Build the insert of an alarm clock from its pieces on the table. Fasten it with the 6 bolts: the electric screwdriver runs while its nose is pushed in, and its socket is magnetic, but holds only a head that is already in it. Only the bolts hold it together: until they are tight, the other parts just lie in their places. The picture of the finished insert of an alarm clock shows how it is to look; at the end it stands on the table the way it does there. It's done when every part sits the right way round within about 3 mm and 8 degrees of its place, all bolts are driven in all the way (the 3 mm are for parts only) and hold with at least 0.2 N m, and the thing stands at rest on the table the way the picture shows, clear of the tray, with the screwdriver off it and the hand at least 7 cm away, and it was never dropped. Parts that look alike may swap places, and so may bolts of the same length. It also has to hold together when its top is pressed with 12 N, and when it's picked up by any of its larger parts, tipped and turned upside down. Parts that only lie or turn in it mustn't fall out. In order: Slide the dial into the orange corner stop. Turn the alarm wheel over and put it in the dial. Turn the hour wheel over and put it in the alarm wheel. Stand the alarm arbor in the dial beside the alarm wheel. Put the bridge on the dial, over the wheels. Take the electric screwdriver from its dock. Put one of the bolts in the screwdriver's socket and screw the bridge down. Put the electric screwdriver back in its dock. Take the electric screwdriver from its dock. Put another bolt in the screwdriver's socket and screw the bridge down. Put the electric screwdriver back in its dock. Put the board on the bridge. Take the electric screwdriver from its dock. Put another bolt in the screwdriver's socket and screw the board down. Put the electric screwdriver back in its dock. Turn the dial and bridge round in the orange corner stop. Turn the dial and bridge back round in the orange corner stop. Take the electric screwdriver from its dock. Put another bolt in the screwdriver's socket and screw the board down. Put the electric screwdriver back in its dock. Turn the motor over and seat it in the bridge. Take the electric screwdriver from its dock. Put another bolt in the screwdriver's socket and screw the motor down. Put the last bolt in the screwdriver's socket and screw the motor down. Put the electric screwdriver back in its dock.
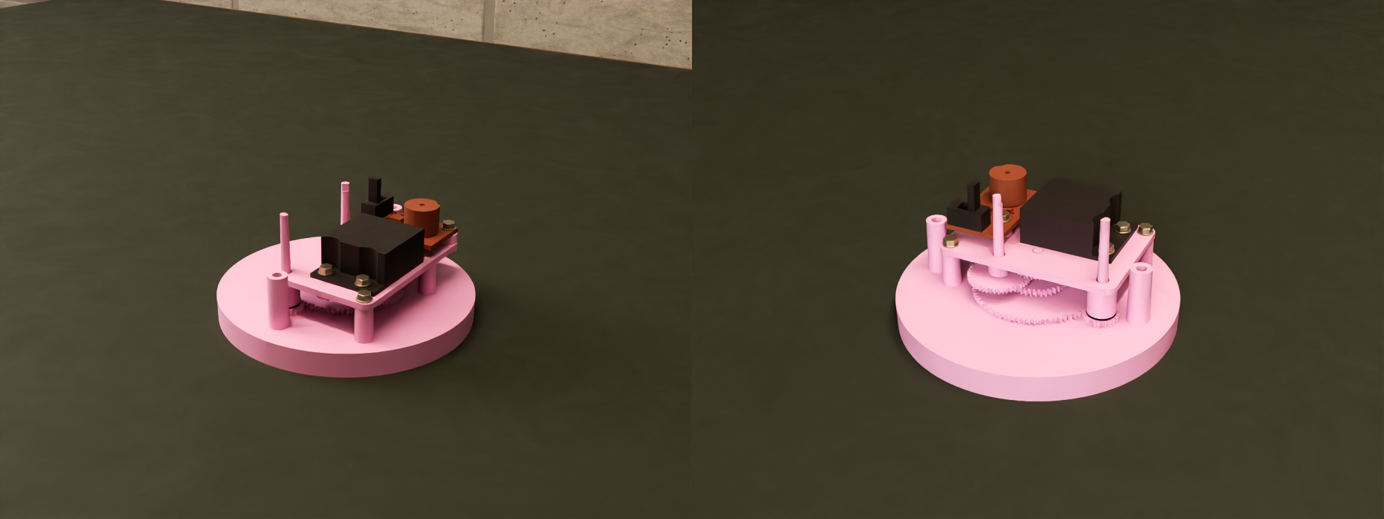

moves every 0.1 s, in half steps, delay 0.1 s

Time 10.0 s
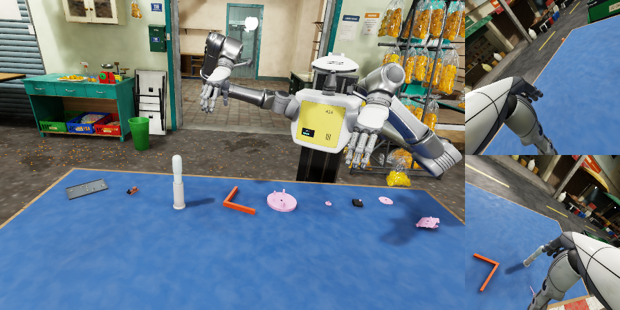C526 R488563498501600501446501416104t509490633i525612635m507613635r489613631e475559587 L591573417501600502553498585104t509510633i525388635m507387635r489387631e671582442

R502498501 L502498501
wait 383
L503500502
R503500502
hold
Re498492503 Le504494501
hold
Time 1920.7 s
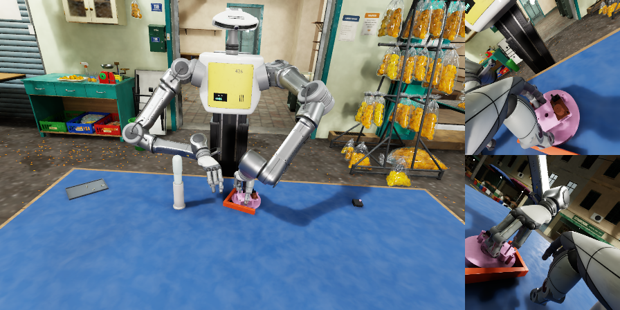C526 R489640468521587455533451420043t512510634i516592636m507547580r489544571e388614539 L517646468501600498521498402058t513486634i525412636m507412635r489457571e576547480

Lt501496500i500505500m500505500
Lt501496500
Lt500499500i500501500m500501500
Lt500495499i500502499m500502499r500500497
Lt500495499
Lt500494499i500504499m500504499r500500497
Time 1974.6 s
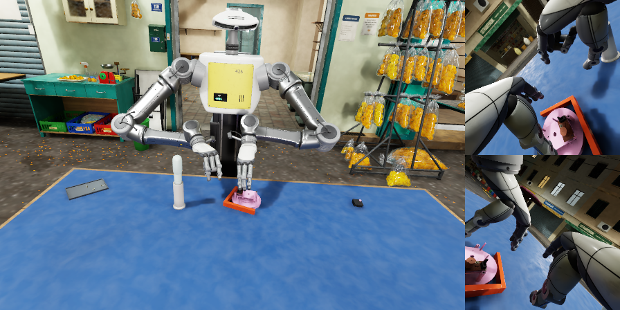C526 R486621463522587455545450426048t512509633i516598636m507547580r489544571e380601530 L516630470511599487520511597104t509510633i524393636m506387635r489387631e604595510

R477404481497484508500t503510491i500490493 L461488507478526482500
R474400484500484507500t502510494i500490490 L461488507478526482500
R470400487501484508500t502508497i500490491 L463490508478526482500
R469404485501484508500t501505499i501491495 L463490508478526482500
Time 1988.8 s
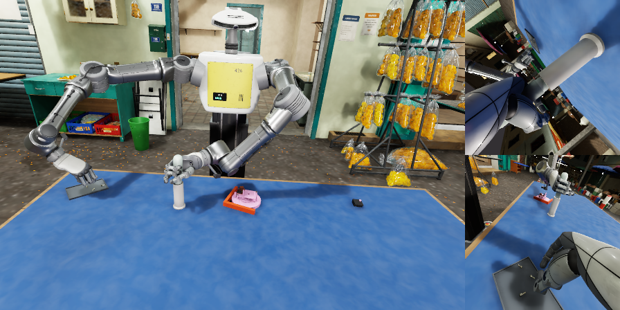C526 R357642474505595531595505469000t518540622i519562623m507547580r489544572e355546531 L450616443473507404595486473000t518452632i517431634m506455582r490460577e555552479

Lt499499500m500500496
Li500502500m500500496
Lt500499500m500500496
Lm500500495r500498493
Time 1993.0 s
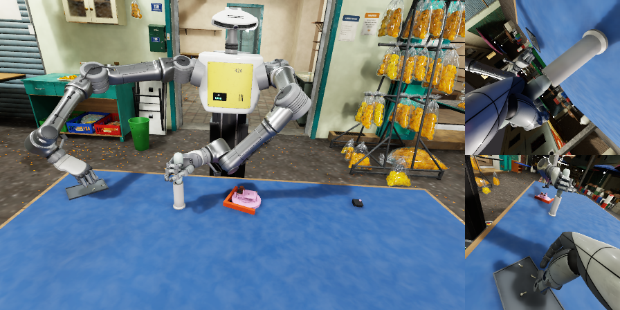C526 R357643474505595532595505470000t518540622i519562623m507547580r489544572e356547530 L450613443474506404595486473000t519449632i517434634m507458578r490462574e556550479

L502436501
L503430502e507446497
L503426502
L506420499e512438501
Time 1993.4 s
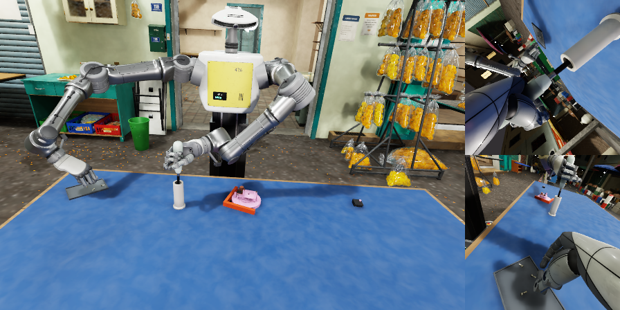C526 R357643474505595532595505470000t518540622i519562623m507547580r489544572e356547530 L450601443474506404595486473000t519449632i517434634m507459578r490463573e558539478

L502422494500498500500
L494420484500496500500e498440506
L490420469500492500500
L489418456502490501500e487442508
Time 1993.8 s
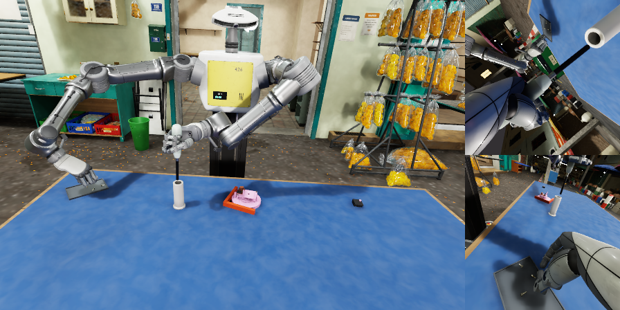C526 R357643474505595532595505470000t518540622i519562623m507547580r489544572e356547530 L450585441475506403596486474000t519449632i517434634m507459578r490463573e559526479

L489414446502488501500r499497493
L490418442500488500500
L492424441500488500500e480456511
L495430445502488501500r500497493
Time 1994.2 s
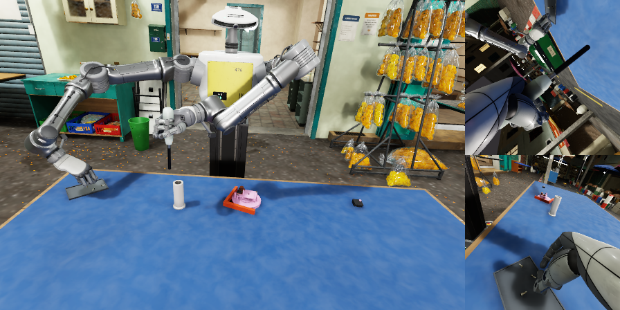C526 R357643474505595532595505470000t518540622i519562623m507547580r489544572e356547530 L447567429483506402597486483000t519449632i517434634m507459578r490463573e557514481

L499444460502490501500
L504462476500494500500
L507480490
L504492498
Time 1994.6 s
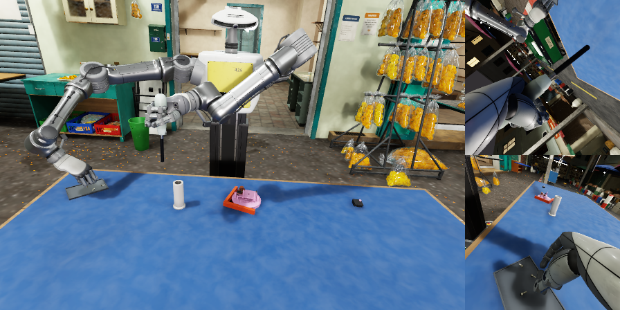C526 R357643474505595532595505470000t518540622i519562623m507547580r489544572e356547530 L447556419490506401598486489000t519449632i517434634m507459578r490464572e554507483

hold
hold
hold
hold
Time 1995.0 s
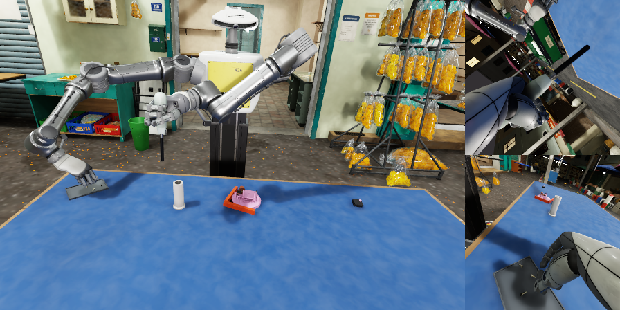C526 R357643474505595532595505470000t518540622i519562623m507547580r489544572e356547530 L447555418490505401598486490000t519449632i517434634m507459578r490464572e554507483

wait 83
R502502504i500499500
R504508505500502500500t500506498i500494497m500500498r500500498
R506518509500504500500t501512496i502488494m500500496r500500497
R506528512500506500500t501517493i503484491r500500497
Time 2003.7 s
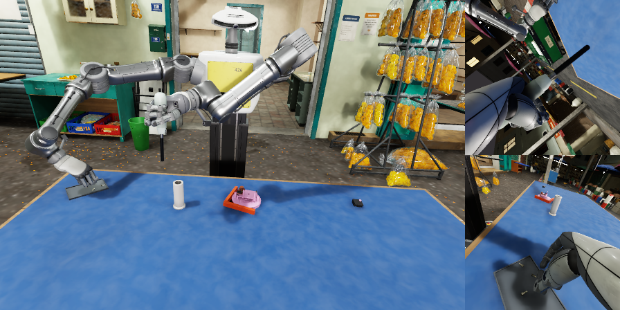C526 R357644475505595532595505470000t518541622i519560623m507547580r489544571e356547530 L447555418490505401598486490000t519449632i517434634m507459578r490464572e554507483

R506530512497506500500t499496502i499504503m500500499r500500499
R505528511497504500500i499504503m500500502r500500503
R504520508t499496502r500500503
R504512505500502500500m500500502e504526498
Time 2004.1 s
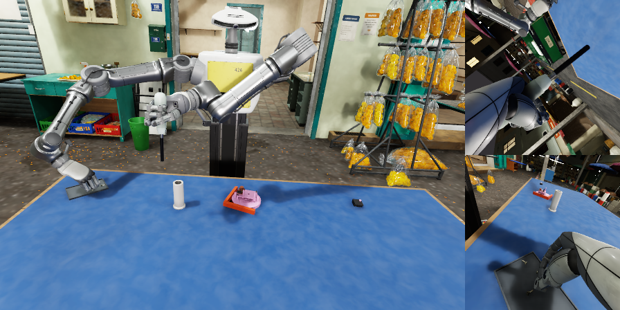C526 R358651476506595531594505466000t518543622i520559623m507546577r489544569e356551531 L447555418490505401598486489000t519449632i517434634m507459578r490464572e554507483

R500504503m500501502
hold
hold
hold
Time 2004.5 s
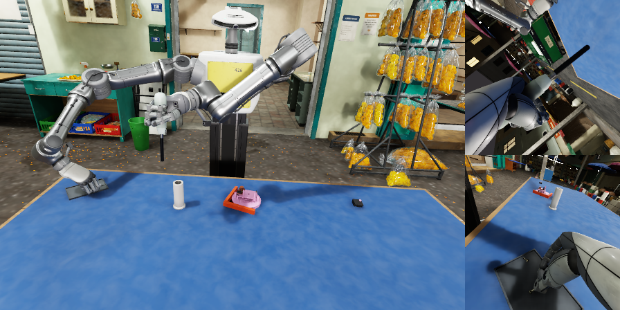C526 R358653477507595531594505465000t518541622i519561624m507547580r489544571e356553532 L447555418490505401598486490000t519449632i517434634m507459578r490464572e554507483

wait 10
R500498503
R500500503
R502502501
R502504501
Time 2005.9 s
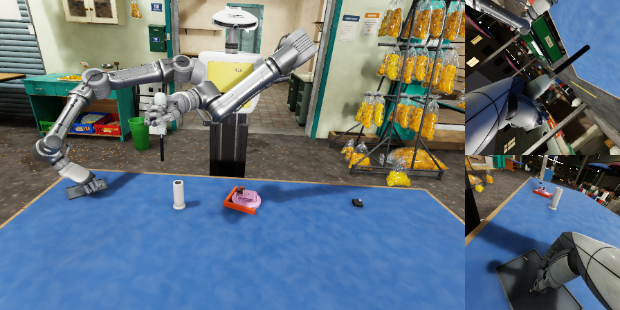C526 R358653477507595531594505465000t518541622i519560624m507547580r489544571e356554532 L447555418490505401598486490000t519449632i517434634m507459578r490464572e554507483

hold
Ri499501501
hold
Rt500499500
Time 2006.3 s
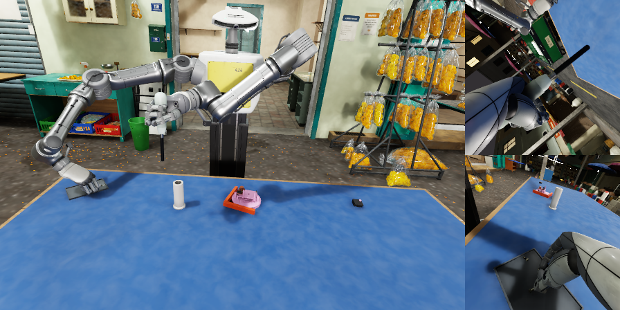C526 R358654477507595531594505465000t518541622i520560623m507547580r489544571e356554531 L447555418490505401598486490000t519449632i517434634m507459578r490464572e554507483

hold
hold
Rt500499501i499502502
hold
hold
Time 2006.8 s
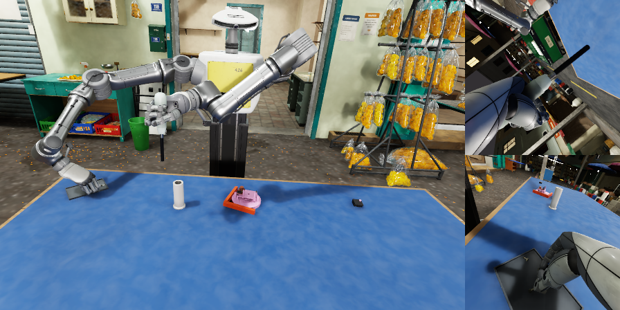C526 R358654477507595531594505465000t518541622i519559623m507547580r489544571e356554531 L447555418490505401598486490000t519449632i517434634m507459578r490464572e554507483

Ri499503502
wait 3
Ri499504503
Rt500498501
hold
hold
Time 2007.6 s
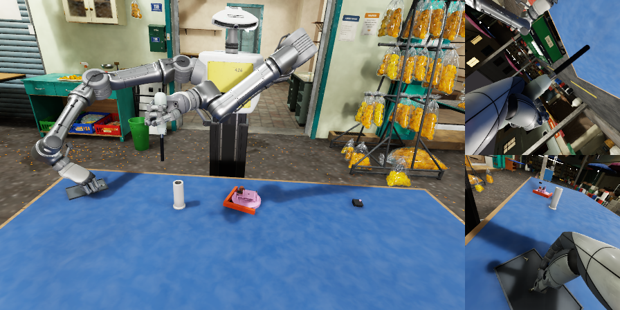C526 R358654477507595531594505465000t518541622i519560623m507547580r489544571e356554531 L447555418490505401598486490000t519449632i517434634m507459578r490464572e554507483

hold
hold
Ri499505503
Ri498505503
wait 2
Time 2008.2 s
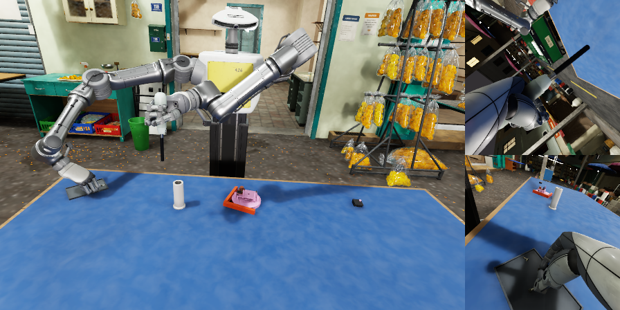C526 R358653477507595531594505465000t518541622i519560624m507547580r489544571e356554531 L447555418490505401598486490000t519449632i517434634m507459578r490464572e554507483

hold
hold
Ri498506503
hold
hold
hold
hold
Ri498506503
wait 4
Rt500499500i498507503
hold
Rt500499500
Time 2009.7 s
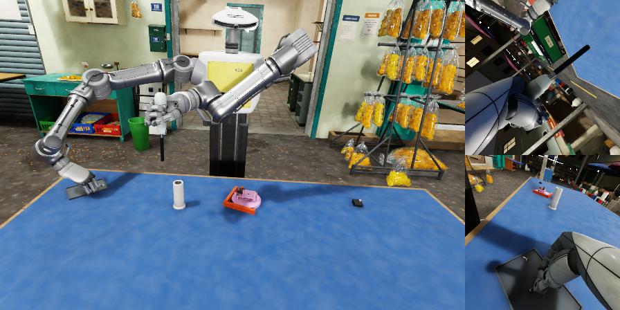C526 R358653477507595531594505465000t518540622i519560624m507547580r489544571e356554531 L447555418490505401598486490000t519449632i517434634m507459578r490464572e554507483

R503504502t500501500
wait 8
Ri498506504
hold
Rt500502500i499501502
Rt501505500i501496501
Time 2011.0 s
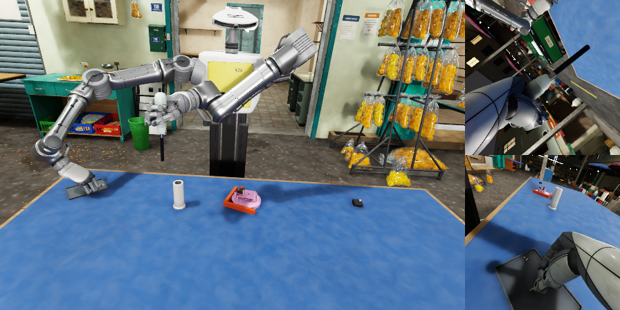C526 R358653477507595531594505465000t518541622i519560624m507547580r489544571e356554531 L447555418490505401598486490000t519449632i517434634m507459578r490464572e554507483

R503506502i501495500
R502506504t500502500i500499500
Rt500504498i500497498m500500498r500500498
Rt501506498i501495498m500500496r500500497
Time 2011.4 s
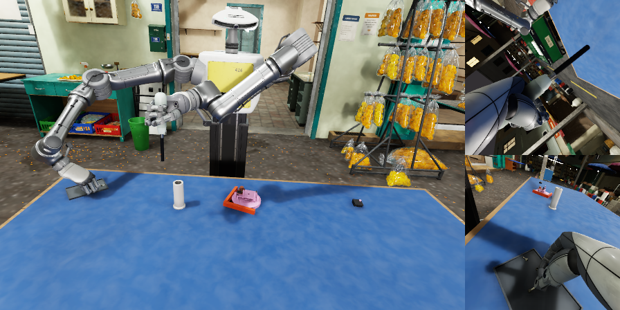C526 R358654476507595531594505465000t519544622i520557623m507547580r489544571e356554531 L447555418490505401598486490000t519449632i517434634m507459578r490464572e554507483

Ri501495498r500500497
Rm500500497r500500497
Rt500505498m500500497r500500497
Rt500505498m500500497r500500497
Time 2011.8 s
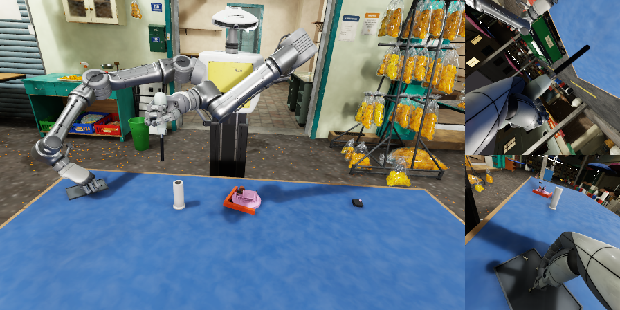C526 R358654476507595531594505465000t519545622i520557623m507548576r489544568e356554531 L447555418490505401598486490000t519449632i517434634m507459578r490464572e554507483

Rt500505498m500500497r500500497
R504502505m500500497r500501497
Rm500500497r500501497
Rt500506498m500500497r500501497
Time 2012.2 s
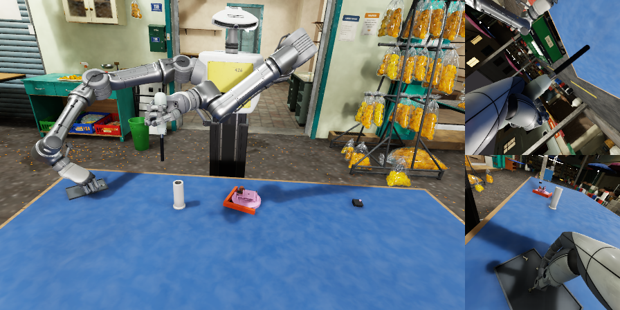C526 R358654476506595531594505465000t519545622i520557623m507548572r489544564e356554531 L447555418490505401598486490000t519449632i517434634m507459578r490464572e554507483

R504500505t500506498m500500497
R503498502t500506498m500501498r500501498
Rt500506498m500501498
R503496502t500506498r500502499
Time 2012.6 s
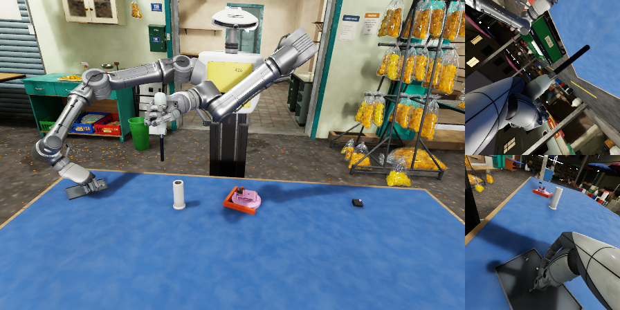C526 R358654477507595531594505465000t519545622i520557623m507548568r489545561e356554531 L447555418490505401598486490000t519449632i517434634m507459578r490464572e554507483

Rt500505498
Rt500505498
Rt500505498
hold
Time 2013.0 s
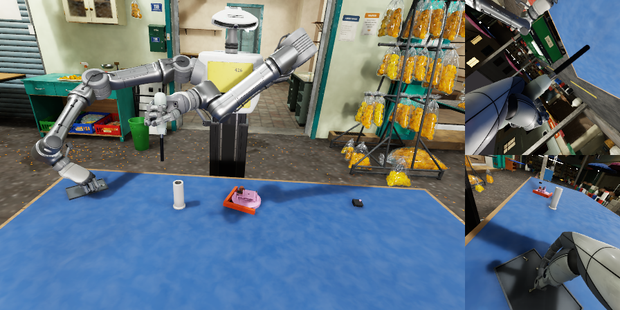C526 R358654477507595531594505465000t519545622i520557623m507549567r489547560e356554532 L447555418490505401598486490000t519449632i517434634m507459578r490464572e554507483

hold
hold
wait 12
Rt500506498
Rt500506498
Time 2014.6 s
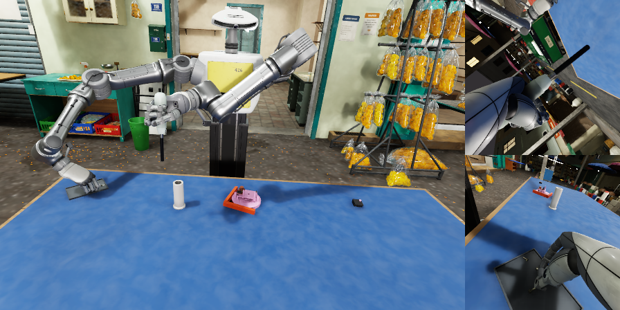C526 R358654477507595531594505465000t519545622i520557623m507549567r489547560e356554532 L447555418490505401598486490000t519449632i517434634m507459578r490464572e554507483

Rt500506498
Rt500505498
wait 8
Rt500505497
Rt500505497
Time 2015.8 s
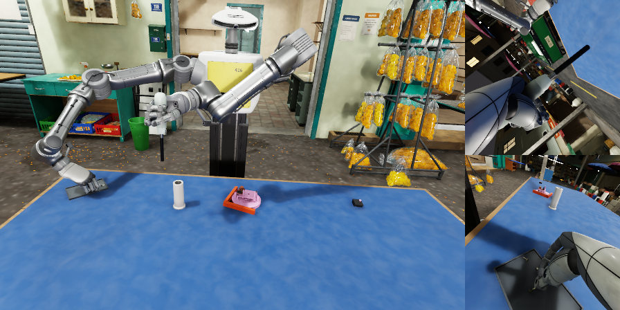C526 R358653477507595531594505465000t519545622i520557623m507549567r489547560e356554532 L447555418490505401598486490000t519449632i517434634m507459578r490464572e554507483

Rt500505498
Rt500506498
hold
Rt500506497
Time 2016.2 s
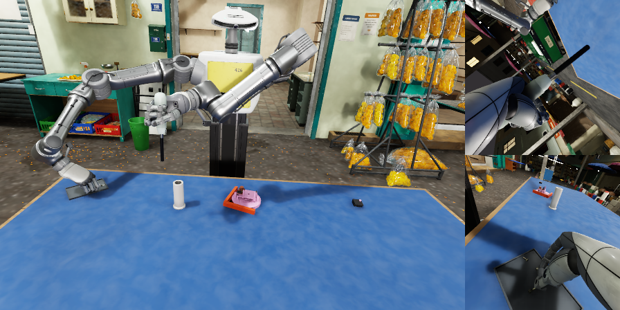C526 R358654477507595531594505465000t519545622i520557623m507549567r489547560e356554532 L447555418490505401598486490000t519449632i517434634m507459578r491464572e554507483

Rt500506497
Rt500506497
Rt500506497
Rt500506497
Rt500506497
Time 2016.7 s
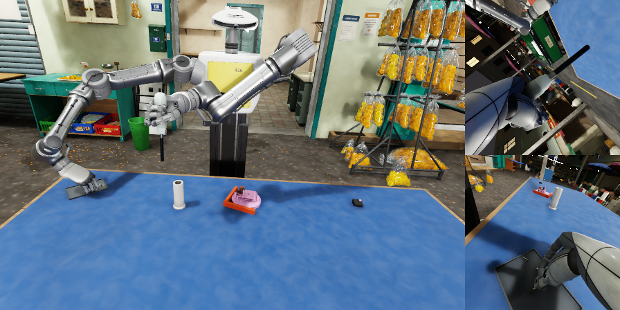C526 R358654477507595531594505465000t519545622i520557623m507549567r489547560e356554532 L447555418490505401598486490000t519449632i517434634m507459578r490464572e554507483

Rt500506497
Rt500506497
Rt500506497
Rt500506497
Rt500506497
Rt500506497
Rt500506497
Rt500506497
Rt500506497
Rt500506497
Rt500506497
Rt500506497
Rt500506497
Rt500506497
Rt500506497
Rt500506497
Rt500506497
Rt500506497
Rt500506497
Rt500506497
Rt500506497
Rt500506497
Rt500506497
Rt500506497
Rt500506497
Rt500506497
Rt500506497
R500494503t500506497
R502490504t500506497
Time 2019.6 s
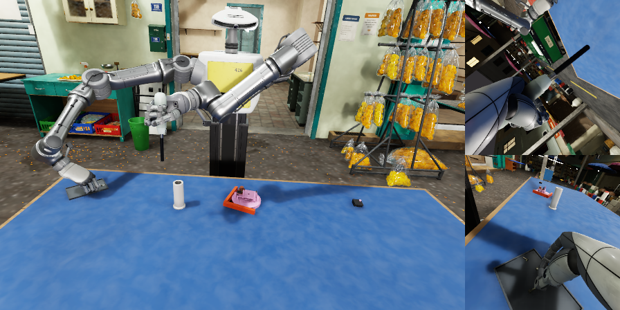C526 R358654477507595531594505465000t519545622i520557623m507549567r489547560e356554532 L447555418490505401598486490000t519449632i517434634m507459578r490464572e554507483

R507482500t500506498
R517470493502504497500t500506498
R530458485503508495500t500506497
R548448477504510491500t500506497i500496498
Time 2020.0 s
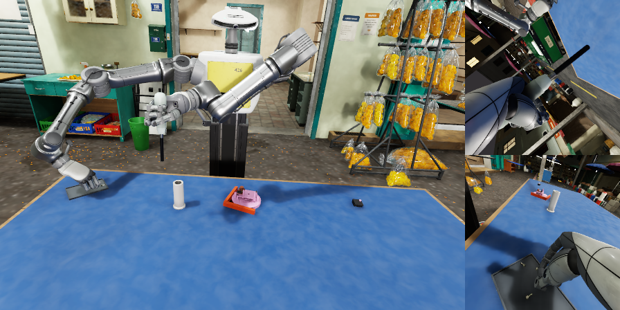C526 R360649475509594532593504463000t519545622i520557623m507549567r489547560e355552532 L447555418490505401598486490000t519449632i517434634m507459578r491464572e554507483

R563440473505512489500t500506497
R568436472506514487500t500506497
R572434474506514487500t500506497
R576432475508514486500t500506497
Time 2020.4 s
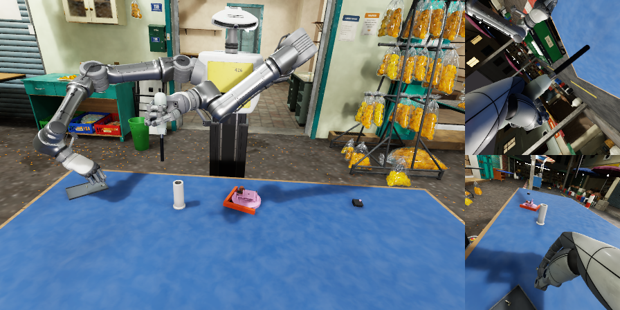C526 R373637469519592534589499455000t519545622i520557623m507549567r489547560e354546533 L447555418490505401598486490000t519449632i517434634m507459578r490464572e554507483

R578432476509516484500t500506497e500492500
R578438476509516484500t500506497
R577446473508516481500t500506497e501518498
R581460469510518478500t500506497e506538492 Le494500501
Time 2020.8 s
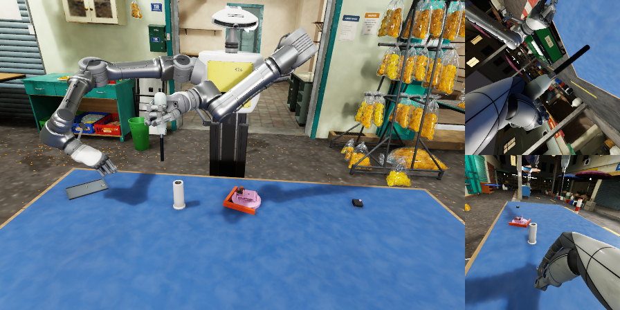C526 R390623464533587537583493445000t519545622i520557623m507549567r489547560e354542533 L447555418490505401598486490000t519449632i517434634m507459578r491464572e554507483

R585478466513520478500t500506497e512554486
R589492467514520476500t500506497e516566484
R591502471516520474500t500506497e518580488
R587498473517522475500t500506497e519576491
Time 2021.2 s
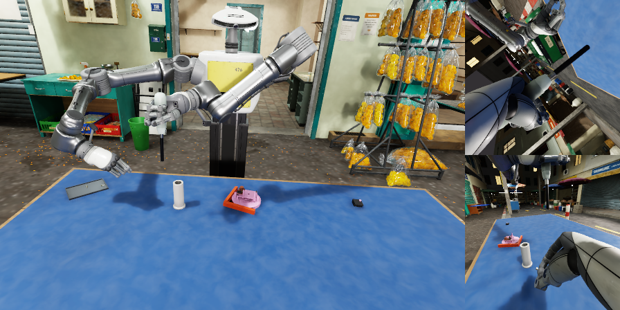C526 R409619456552576540573486433000t519545622i520557623m507549567r489547560e355551532 L447556418490505401598486489000t519449632i517434634m507459578r491464572e554506483

R582490477517522475500t500506497e521568495
R577484481517520473500t500506497e522566496 L504496505
R571478479517518473500t500506497e522564496
R564472479518518474500t500506497e522560496
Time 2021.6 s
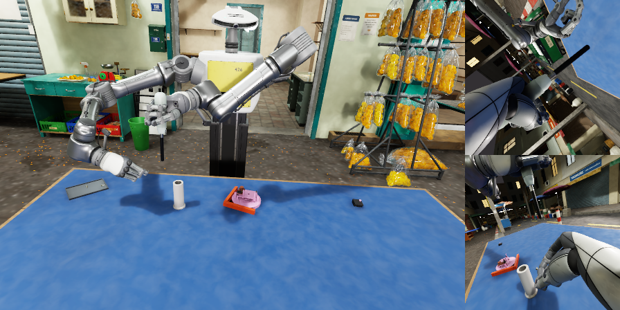C526 R427616451570558540559483421000t519545622i520557623m507549567r489547560e359565531 L447555418490505401598486489000t519449632i517434634m507459578r491464572e554506483

R557466479518518474500t500506497e521550498
R548462480518516474500t500506497e523548499
R541462483519516472500t500506497e526554501
R536468484519516472500t500506497e525552503
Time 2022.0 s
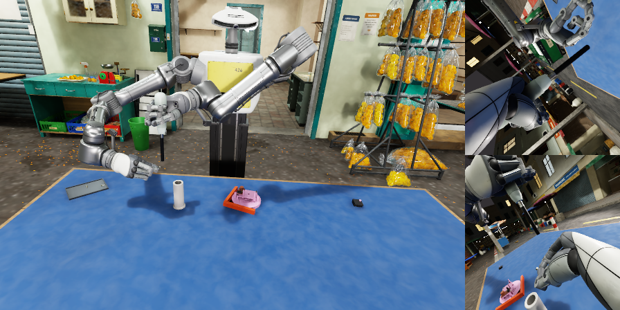C526 R439608445584538538546485412000t519545622i520557623m507549567r489547560e363576531 L447555418490505401598486490000t519449632i517434634m507459578r491464572e554506483

R531480483519516472500t500506497e529556503
R527496482519514472500t500506497e535562502
R524510483521514470500t500506497e544570504
R519520484521514470500t500506497i501496499
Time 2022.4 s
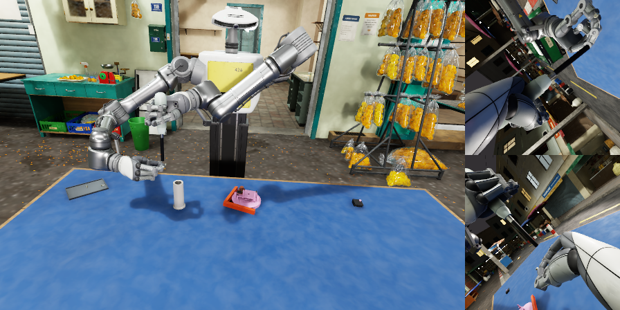C526 R445604441594514532534491406000t519545622i520557623m507549567r489547560e368587533 L447555418490505401598486490000t519449632i517434634m507459578r491464572e554506483

R514526483519512469500t500506497e554570506
R507526483519512469500t500506497
R505526486519510472500t499506497e551554504
R502520490516508477500t499505498e548546504
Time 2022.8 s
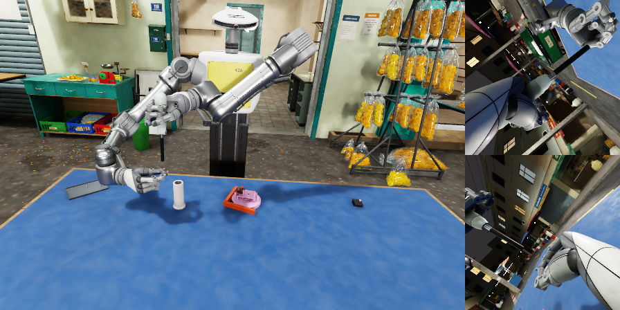C526 R447609436596488524524499403000t519545622i520557624m507549567r489547560e378601534 L447555418490505401598486489000t519449632i517434634m507459578r491464572e554506483

R502516494511506484500t499505498
R502508497507504490500t500505499i500495497
R501502498503504495500
Rt500505498i501495497
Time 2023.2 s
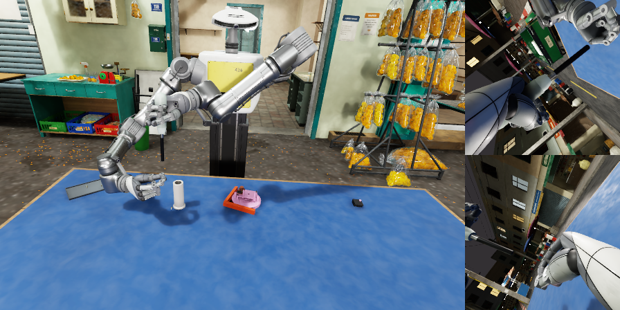C526 R448612435595475519521504402000t519547622i520556623m507549567r489547560e384608536 L447555418490505401598486490000t519449632i517434634m507459578r491464572e554506483

Rt500505498
Rt500505498
Rt500505498
Rt500505498
